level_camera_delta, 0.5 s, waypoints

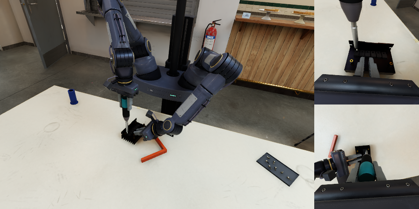R -114 459 632, 0 100 0, -87 0 49, 33. L -63 625 639, -72 57 40, 49 1 87, 11. Base. Camera 1420, 3 57 82, 100 -6 0

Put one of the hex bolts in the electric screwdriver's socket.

R501502500500500500490 L501502500500499499500 B500501500
